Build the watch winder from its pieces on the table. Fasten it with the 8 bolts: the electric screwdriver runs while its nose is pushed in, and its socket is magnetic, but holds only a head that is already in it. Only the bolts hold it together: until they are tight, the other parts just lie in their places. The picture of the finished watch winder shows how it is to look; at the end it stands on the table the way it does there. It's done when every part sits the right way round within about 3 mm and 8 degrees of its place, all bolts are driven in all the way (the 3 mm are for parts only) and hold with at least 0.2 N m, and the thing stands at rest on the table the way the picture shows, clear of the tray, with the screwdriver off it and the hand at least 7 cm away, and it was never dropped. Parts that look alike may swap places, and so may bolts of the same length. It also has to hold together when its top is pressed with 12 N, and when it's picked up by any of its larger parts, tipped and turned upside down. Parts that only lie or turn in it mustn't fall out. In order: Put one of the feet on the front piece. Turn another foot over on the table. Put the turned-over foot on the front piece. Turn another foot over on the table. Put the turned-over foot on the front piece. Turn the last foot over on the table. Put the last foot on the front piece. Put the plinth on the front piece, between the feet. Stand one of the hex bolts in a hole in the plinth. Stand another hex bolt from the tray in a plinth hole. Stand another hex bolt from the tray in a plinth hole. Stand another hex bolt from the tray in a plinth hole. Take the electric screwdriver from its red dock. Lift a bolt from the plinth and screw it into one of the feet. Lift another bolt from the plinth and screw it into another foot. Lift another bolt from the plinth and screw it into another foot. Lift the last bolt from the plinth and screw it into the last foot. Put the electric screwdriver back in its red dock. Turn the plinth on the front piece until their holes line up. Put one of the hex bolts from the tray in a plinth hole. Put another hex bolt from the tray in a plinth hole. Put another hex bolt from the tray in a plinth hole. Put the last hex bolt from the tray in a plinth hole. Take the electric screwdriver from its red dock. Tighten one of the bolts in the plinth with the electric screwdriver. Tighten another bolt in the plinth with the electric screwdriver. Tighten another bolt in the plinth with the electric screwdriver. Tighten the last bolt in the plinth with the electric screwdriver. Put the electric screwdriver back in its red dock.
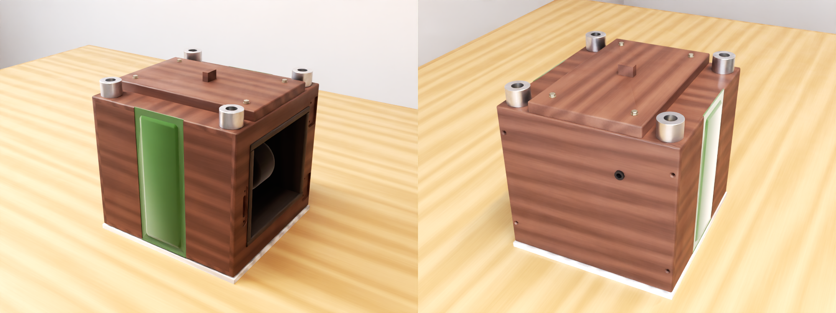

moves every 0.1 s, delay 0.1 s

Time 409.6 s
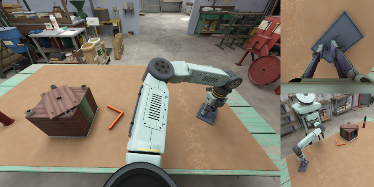C543 R601632350500600501600500507020e514553332 E500543

R500500500
hold
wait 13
R500501500500499500489
R501503500
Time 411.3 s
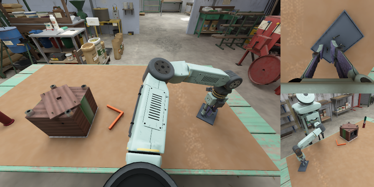C543 R601633350500600501600500507020e514553332 E500543

R501505500
R501505500500501500500
R500505500
R500505500
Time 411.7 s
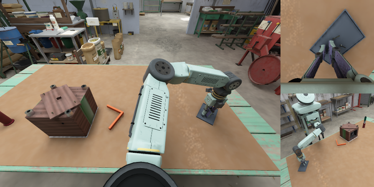C543 R601634350500600501600500507009e514554332 E500543

R500505500
R501505500
R500500500
R500500500
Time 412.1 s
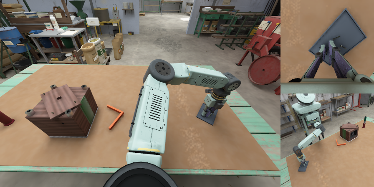C543 R601636350500600501600500507009e515555332 E500543

hold
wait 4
R501502500
R501503500
hold
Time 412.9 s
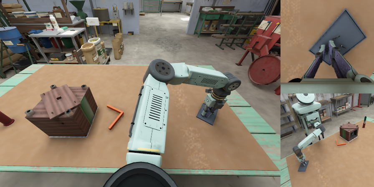C543 R601635350500600501600500507009e515555332 E500543

hold
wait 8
R500503500500500500495
hold
hold
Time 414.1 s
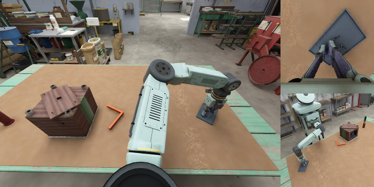C543 R601636350500600500600500507008e515555332 E500543

hold
hold
hold
hold
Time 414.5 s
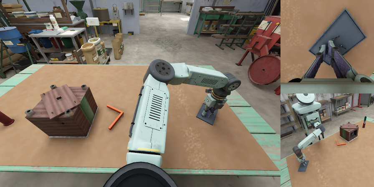C543 R601636350500600500600500507006e515555332 E500543

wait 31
R500497500
R500487500
R500471500
R500458500
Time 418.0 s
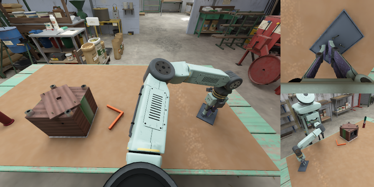C543 R601632350500600500600500507006e514554332 E500543

R501450500e496486496
R501449499e497493498
R500448500e498497499
R498450502
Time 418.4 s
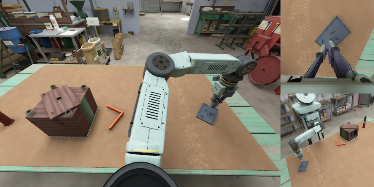C543 R602611350500600501600500507006e513548330 E500543

R498448502
R500448501
R500451499
R500455498
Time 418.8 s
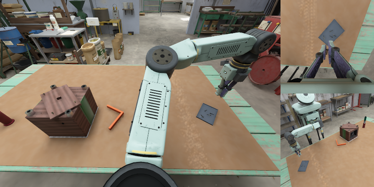C543 R601588350500600501600500507006e514542327 E500543

R500464498
R500475500
R500486501
R500492501
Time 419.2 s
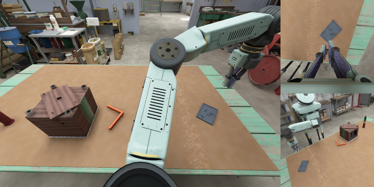C543 R601574350500600500600500507006e517535324 E500543

R500496500
hold
hold
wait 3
B499502500
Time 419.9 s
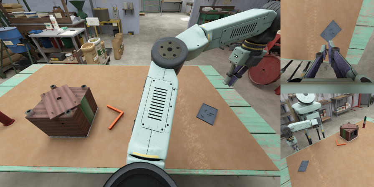C543 R601573350500600500600500507006e518535323 E500543

B496506500
B493512500
B490517500
B488521500
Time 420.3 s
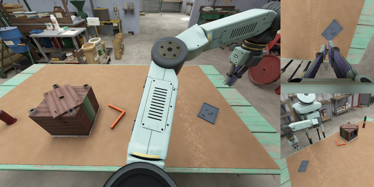C543 R601573350500600500600500507006e519535323 E500543

B485525500
B482529500
B480533500
B478537500
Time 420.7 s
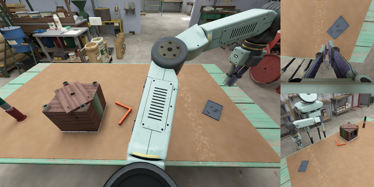C543 R601573350500600500600500507006e519535324 E500543

B477539500
B476541500
B475542500
B474543499
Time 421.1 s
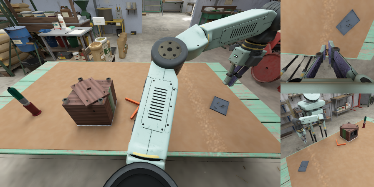C543 R601573350500600500600500507006e520535324 E500543

B473544499
B474544500
B475542500
B476541500
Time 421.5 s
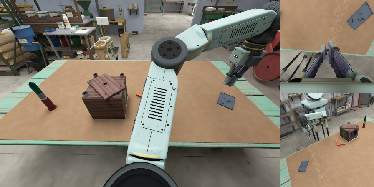C543 R601573350500600501600500507006e520535324 E500543

B476539500
B477537500
B479535500
B482531500
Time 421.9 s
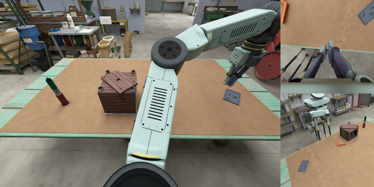C543 R601573350500600501600500507006e520535324 E500543

B485527500
B486523500
B489519500
B492513500
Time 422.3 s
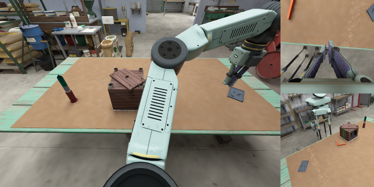C543 R601573350500600501600500507006e519535324 E500543

B495509500
hold
hold
hold
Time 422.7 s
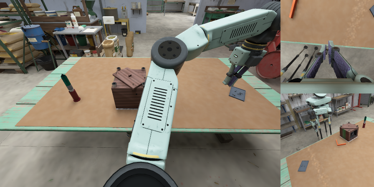C543 R601573350500600501600500507006e518535323 E500543

hold
hold
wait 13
R499500501
R496499503500502500500
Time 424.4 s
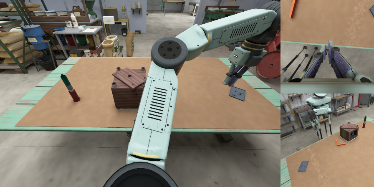C543 R601573350500600500600500507006e518535323 E500543

R492498507501505500500
R487497511501508500500
R482495515502511500500
R472493523503516499500
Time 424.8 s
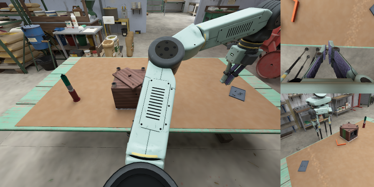C543 R598572353500600501600500500006e515534323 E500543

R464491530504521499500
R459492534504523499500
R458493534505524499500
R457493533507523498500
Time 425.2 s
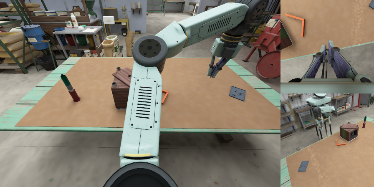C543 R584569364502600506596499472006e503534325 E500543

R456493532508522497500
R456494531508522495500
R455494531509521493500
R455494529509520491500
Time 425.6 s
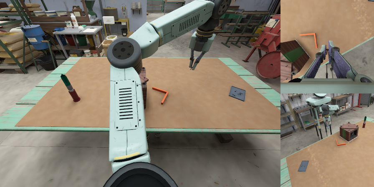C543 R563566380513598516579500438006e479538325 E500543

R456495526510519490500
R455497526510519488500
R452498525510518486500
R451499523509516484500
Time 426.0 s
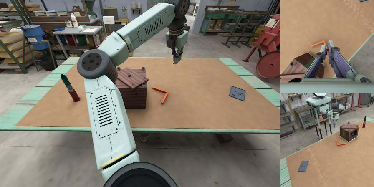C543 R543564391534591524558499419006e458548322 E500543

R452501521508515483500
R454502518507513483500
R454504517506512483500
R454505514505511482500
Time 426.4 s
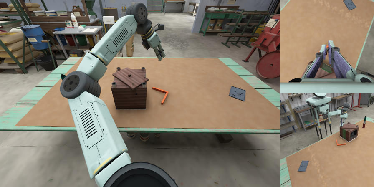C543 R525564399557578524542497409006e447561319 E500543

R456507512504509482500
R456507509504507481500
R457508508504505481500
R458509507503503482500
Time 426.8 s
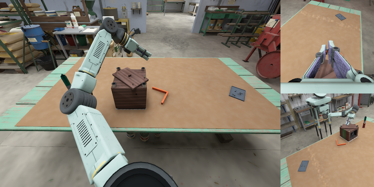C543 R506566404579558519527494404006e440576316 E500543

R459510507502503482500
R460511506502502482500
R460513505501502482500
R462515504501502483500
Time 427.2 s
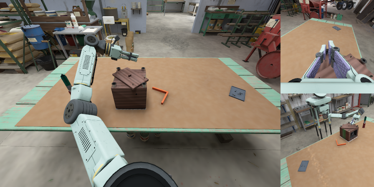C543 R488570407593534518522491403006e439587314 E500543

R468516503501501485500
R480515501501500491500
R490513500500501495500
R496510500
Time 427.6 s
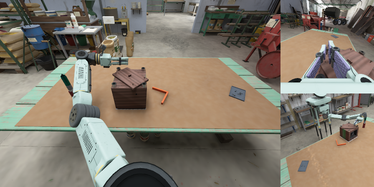C543 R474577408598513516518489402006e440593315 E500543

R500508501
hold
hold
hold
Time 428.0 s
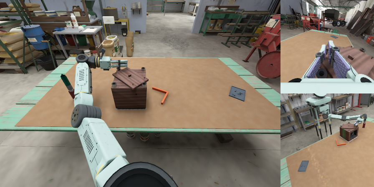C543 R473580408598511515517488402006e441594315 E500543

hold
hold
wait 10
R500502500
R500504500
